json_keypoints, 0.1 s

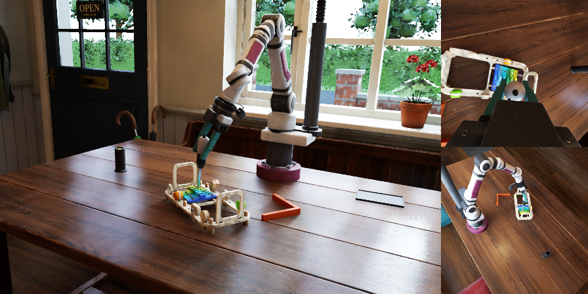R 419 -101 171, 17 -40 -90, -42 -85 30, 35. Camera 1375 488 471, -85 -46 -24, -49 87 3
{"arm": {"points": [399.0, -53.3, 279.1, 430.9, -78.1, 162.9, 407.8, -124.8, 179.3]}}

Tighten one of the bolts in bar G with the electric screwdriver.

{"arm": {"points": [378.7, -75.2, 288.2, 419.3, -92.2, 174.4, 399.3, -131.5, 181.9]}}
